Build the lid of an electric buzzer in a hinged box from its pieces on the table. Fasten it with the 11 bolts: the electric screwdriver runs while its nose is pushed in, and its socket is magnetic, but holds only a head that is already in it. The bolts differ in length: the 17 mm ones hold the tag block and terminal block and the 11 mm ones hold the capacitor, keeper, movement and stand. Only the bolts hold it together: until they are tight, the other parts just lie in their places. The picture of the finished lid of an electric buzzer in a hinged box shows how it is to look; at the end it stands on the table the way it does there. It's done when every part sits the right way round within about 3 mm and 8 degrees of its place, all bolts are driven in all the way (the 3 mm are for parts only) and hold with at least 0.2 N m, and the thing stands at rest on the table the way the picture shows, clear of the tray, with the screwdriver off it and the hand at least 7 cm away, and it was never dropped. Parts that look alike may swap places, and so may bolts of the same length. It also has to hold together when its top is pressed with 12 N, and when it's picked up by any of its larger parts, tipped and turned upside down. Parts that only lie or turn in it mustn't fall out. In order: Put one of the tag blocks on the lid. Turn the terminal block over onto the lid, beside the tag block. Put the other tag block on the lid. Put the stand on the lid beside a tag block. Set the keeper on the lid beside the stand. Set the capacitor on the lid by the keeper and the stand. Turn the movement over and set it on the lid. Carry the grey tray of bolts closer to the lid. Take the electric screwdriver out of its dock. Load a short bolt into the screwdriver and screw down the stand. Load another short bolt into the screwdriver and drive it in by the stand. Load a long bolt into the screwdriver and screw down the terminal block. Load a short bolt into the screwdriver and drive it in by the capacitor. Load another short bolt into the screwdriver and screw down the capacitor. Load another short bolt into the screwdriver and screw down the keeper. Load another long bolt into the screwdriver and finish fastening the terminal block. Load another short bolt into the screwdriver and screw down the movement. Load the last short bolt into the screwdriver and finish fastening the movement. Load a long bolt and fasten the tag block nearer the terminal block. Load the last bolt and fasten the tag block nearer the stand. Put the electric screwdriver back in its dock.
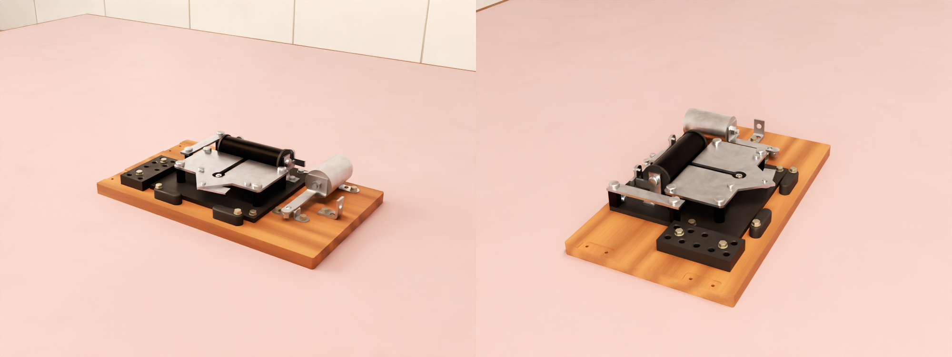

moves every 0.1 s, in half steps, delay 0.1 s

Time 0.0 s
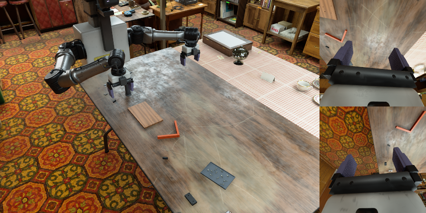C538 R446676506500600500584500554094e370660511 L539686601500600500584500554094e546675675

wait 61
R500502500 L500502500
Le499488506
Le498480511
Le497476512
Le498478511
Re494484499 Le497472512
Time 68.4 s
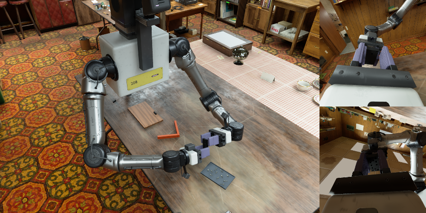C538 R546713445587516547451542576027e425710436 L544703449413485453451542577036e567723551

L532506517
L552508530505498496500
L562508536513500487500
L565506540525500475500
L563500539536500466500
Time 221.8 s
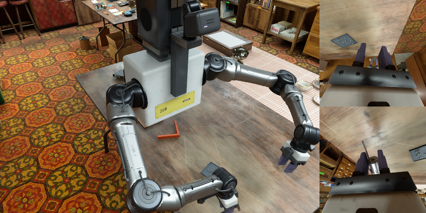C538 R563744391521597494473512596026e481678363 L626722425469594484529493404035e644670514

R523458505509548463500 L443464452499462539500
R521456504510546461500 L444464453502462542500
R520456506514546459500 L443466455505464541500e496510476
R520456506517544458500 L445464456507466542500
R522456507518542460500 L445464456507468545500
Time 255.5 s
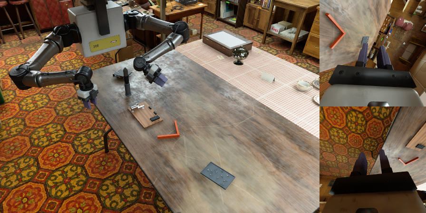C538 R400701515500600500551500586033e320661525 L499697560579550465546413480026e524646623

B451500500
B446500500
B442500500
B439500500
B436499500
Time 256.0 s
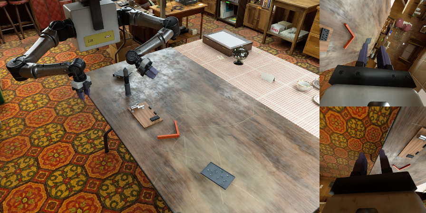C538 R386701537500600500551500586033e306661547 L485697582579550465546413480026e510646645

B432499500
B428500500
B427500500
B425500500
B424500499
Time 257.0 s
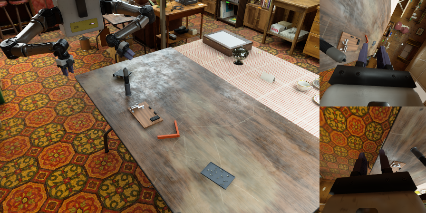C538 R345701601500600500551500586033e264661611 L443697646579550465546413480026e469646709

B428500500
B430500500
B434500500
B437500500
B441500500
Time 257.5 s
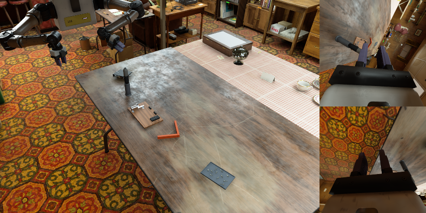C538 R324701632500600500551500586033e244661642 L423697677579550465546413480026e448646740

B445500500
B450500499
B455500499
B460500500
B465499500
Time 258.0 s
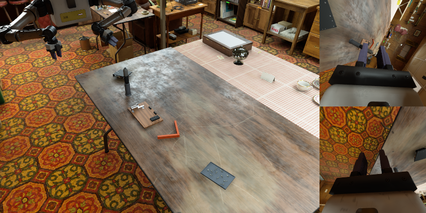C538 R309701655500600500551500586033e229661666 L408697700579550465546413480026e433646763

B472499500
B478500500
B484501500
B490500500
hold
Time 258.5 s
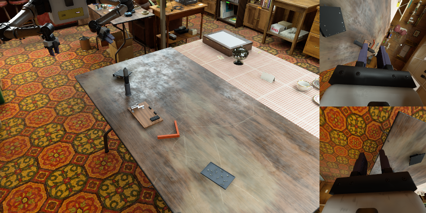C538 R302701667500600500551500586033e221661677 L400697712579550465546413480026e426646775

hold
hold
hold
hold
hold
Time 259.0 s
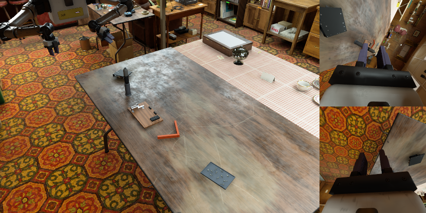C538 R301701668500600500551500586033e220661678 L400697713579550465546413480026e425646775

hold
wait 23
L500508500
L500530500
L501556503
L501582503
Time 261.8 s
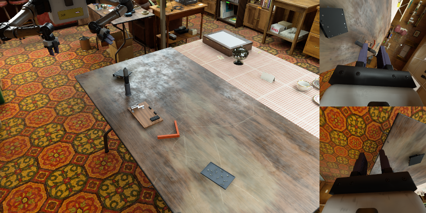C538 R301701668500600500551500586033e220661678 L400701713579550465546413480026e425647775

L498596503e486556489
L496604502
L496604502
L498606503e478562494
L500602504
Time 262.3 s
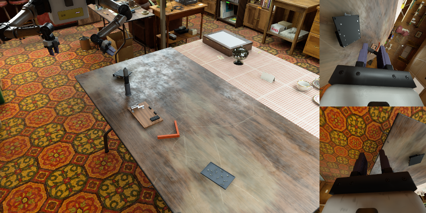C538 R301701668500600500551500586033e220661678 L399727714579550465546413480026e421663773

L502596501
L504590500502500501500e476550497
L509578496
L512568496
L512560496
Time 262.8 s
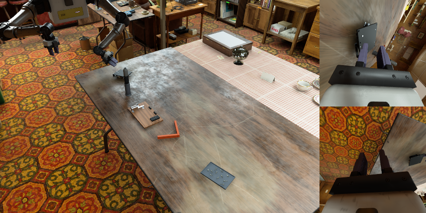C538 R301701668500600500551500586033e220661678 L401750713579550465546413480026e415676772

L509548496
L507534497
L504522498
L501512498
hold
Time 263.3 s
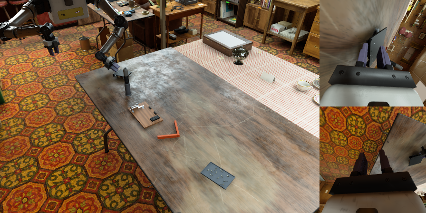C538 R301701668500600500551500586033e220661678 L403760713579550465546414480026e411684772

hold
hold
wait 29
L504504498e500496496
L509506496497500501500
L515508495
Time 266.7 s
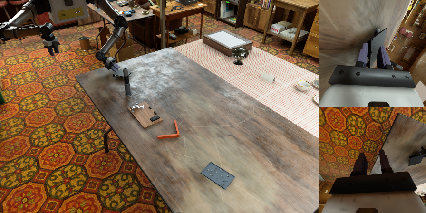C538 R301701668500600500551500586033e220661678 L403761712579550465546414480026e411684772

L517510496499500502500
L515510495499500502500
L511508493
L508506495499500502500
hold
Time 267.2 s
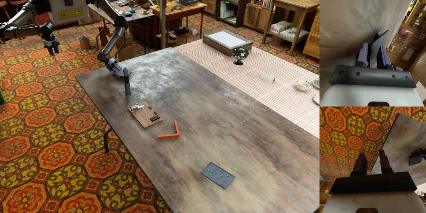C538 R301701668500600500551500586033e220661678 L407763711579551464547414481026e411684773

L502498501497500498500
L503492499494498494500
L503488499491498492500
L502488497489496491500
L504488498492498490500
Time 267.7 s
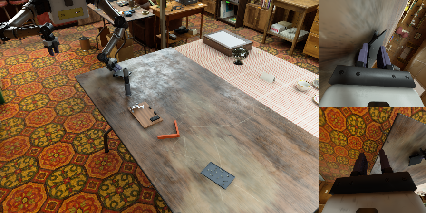C538 R301701668500600500551500586033e220661678 L407762711581546463544411486027e411685773

L504488498492498490500
L504486498490498489500
L504488498489496491500
L503488499489498491500
L504488500491498492500
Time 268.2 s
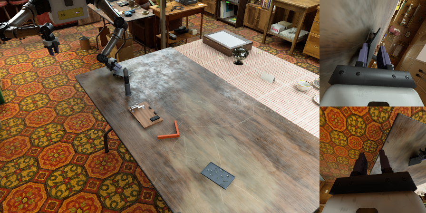C538 R301701668500600500551500586033e220661678 L408759710585536462537407495027e410686772

L503490499493498493500e495498492
L501492498493498493500
L501494498
hold
L500498500500500500473
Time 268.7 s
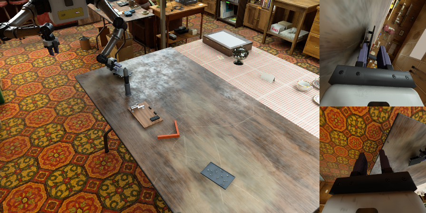C538 R301701668500600500551500586033e220661678 L409757710587529461532405501027e409686771

hold
hold
hold
hold
hold
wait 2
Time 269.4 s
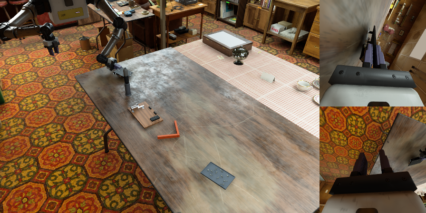C538 R301701668500600500551500586033e220661678 L409757710587529461532405501004e409686771

hold
hold
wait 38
R505502503498502499516 L503496499501500506500
R511504509495502497500 L507490497504500512500
R521508515491504492500 L510484495507500519500
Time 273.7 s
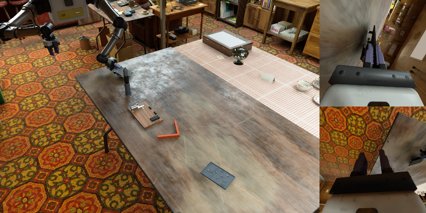C538 R302701668500600499552500586033e221661678 L409756710587531461533406499004e409686771

R528510520487508490500 L513482494509500524500
R534512525486510489500 L515480495510500525500
R538516530482510487500 L516480493510500525500
R539518531482510484500 L516480493510500525500
R543516533483510482500 L517482492510500525500
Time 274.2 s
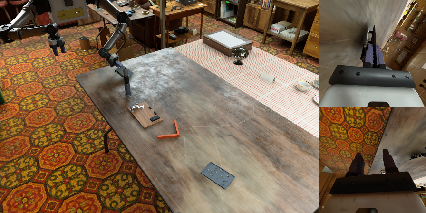C538 R310705674510599486558506581049e223665678 L412751708578552465553416490004e417678775

R543516533483510482500 L517482492509500527500e522466514
R543516533482510484500 L519482493510498525500
R542516531482510484500 L519480493510500525500
R542516531483510482500 L519480493510500525500
R542516531483510482500 L520476491510500525500
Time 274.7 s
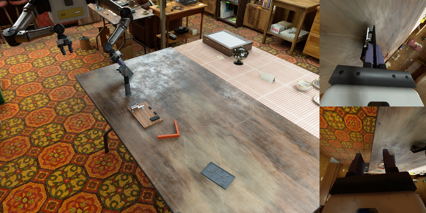C538 R321709683523592469567509574049e231671678 L417747707563573472571432482004e423670779

R541516532481510481500 L521470489509498524500
R543516533482510480500 L523464489509498524500
R543516533485508479500e542532507 L522458490509500524500
R543514533484508481500 L523446489509500524500
R544512532484508481500 L522438488509500524500e514460508
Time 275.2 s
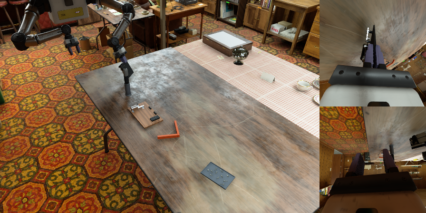C538 R332713691535581453574507567049e241680680 L422739704544588481585453476004e427663782

R543514533485508479500 L518432490510502522500
R541516532485508479500 L507432493513506520500
R540516534485508479500 L490446496518514516500
R543514533485508479500 L472466497520522513500
R541514532485508479500e547534522 L460482501520526510500
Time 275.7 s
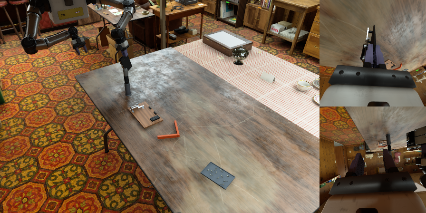C538 R343716700545566440580501560049e253690684 L423724703525596493590474465004e429654783

R540514534485506479500 L456488503521528508500
R540512534485506479500 L456488503521530508500
R541514532485506479500 L455486500521530511500e485490474
R543514533486504477500e542528531 L457486502520528513500
R542514535486504477500 L457486501519528514500
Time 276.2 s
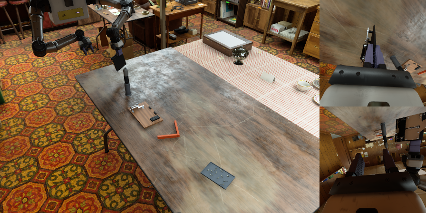C538 R354720709552548429583493556049e265700691 L411721704517598507578491439004e426652777

R541510532486504477500 L454486502518530516500
R541516528488504478500 L453490504518530516500
R540514515490502482500e535514524 L454486502518528516500
R538514500493502489500 L457484501517528518500
R531512488495500492500 L457484502517528518500
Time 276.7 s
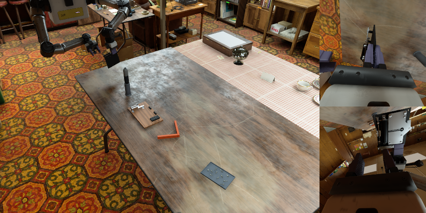C538 R364723716556530423582484554049e275706700 L400718705507597522559513421004e421651771

R521510485 L456486503516528519500
R513506482 L458488503515526518500
R509504485500500500500 L468490502509520515500
R507504488 L481492500506512509500
R507502493
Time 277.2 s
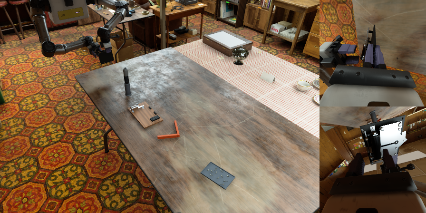C538 R369725712557527422582482554049e277706701 L390715706499595533537531412004e417653766

R504500493 L498498499501500503500
R502500497
hold
hold
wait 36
R506504494
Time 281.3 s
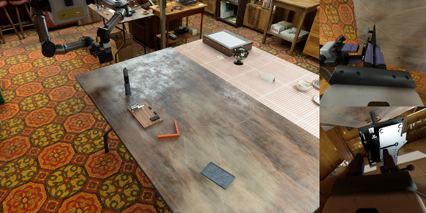C538 R370726711557527423582482554049e277706701 L389715706498594533536532412004e417653766

R511510486e506494499
R513512482
R513508482
R509504489
hold
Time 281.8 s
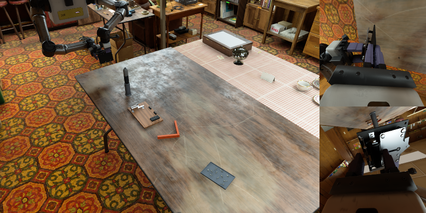C538 R372728708557527423582482554049e278705700 L389715706498594533537532412004e417653766

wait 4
R501500498
R503502495
hold
R503500495
hold
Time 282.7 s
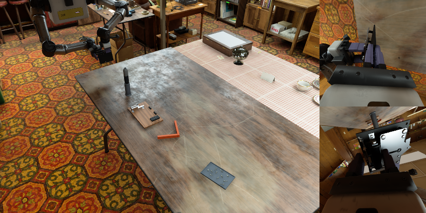C538 R373728707557527422582482554049e278705700 L389715706498594533536532412004e417653766

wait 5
R501500498
R501500498500500500460
R501500498500500500460
R501500498500500500460
hold
R500500500500500500460
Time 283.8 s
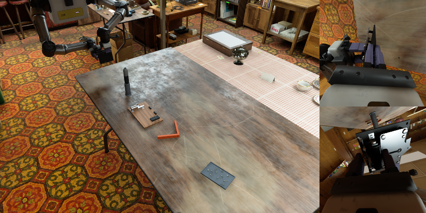C538 R373728706557527423582482554047e278705700 L389715706498594533537531412004e417653766

R500500500500500500460
L499498502
hold
L500498500
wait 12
L500498500502502501515
L500498500502502501507
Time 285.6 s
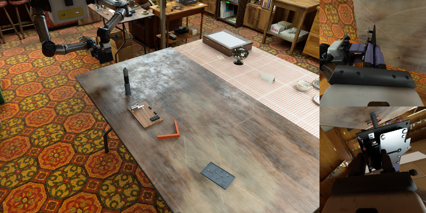C538 R373728706557528423582483554041e278705700 L389716706498594533537531412004e417653766

hold
hold
hold
hold
L501494498
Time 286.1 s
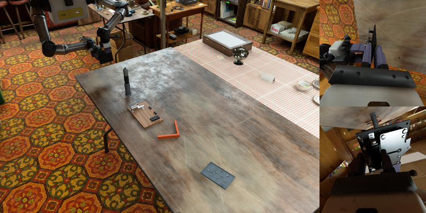C538 R373729706557528423582483554041e278705700 L389715706498594534536532412011e416653765

L501478491
L506460487
L515450495498500499500
L528452512494500499500
L546470543491500499500e550472557
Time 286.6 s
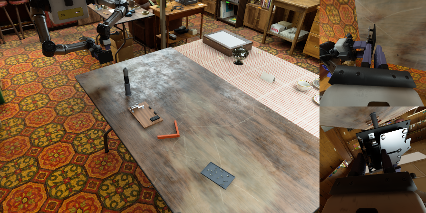C538 R373728706557528423582483554041e278705700 L391707705498594533536531412011e417649765

R501496498500500500500e502494497 L560486563488500500500
R504492493508498503500 L566494576487498499500
R507484488515496507500 L565492573486500500500
R506484483523496512500 L567496574487500499500
R509476482527494514500 L566494576487500499500
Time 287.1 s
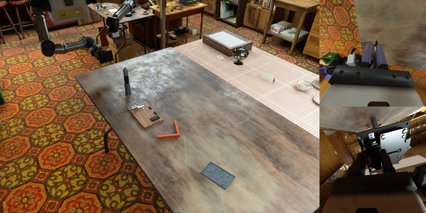C538 R374727705557536426582482555041e278703699 L407704722499598521536520409011e431644785

R511474479528492515500e500468474 L565492573487500499500
R509476477528492515500 L564492575488500500500
R506476478530494516500 L565492573488500500500
R507474481530494516500 L565494573487500499500
R510474480528494515500 L564494572487500499500
